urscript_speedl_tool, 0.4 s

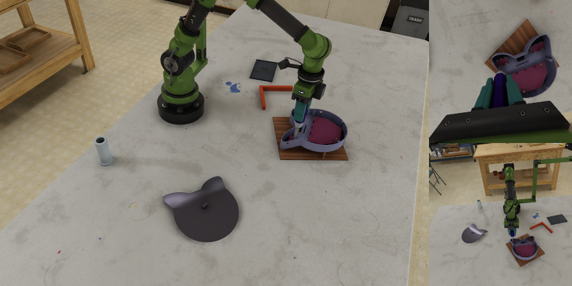R 268 655 791, 1 100 0, 55 0 83, 28. Camera 811, 1 70 71, 100 -1 0

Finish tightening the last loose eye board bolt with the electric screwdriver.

speedl(in_tool([-0.006, 0.004, -0.004, 0.03, 0.05, 0.00]), a=5)
rq_move(255)
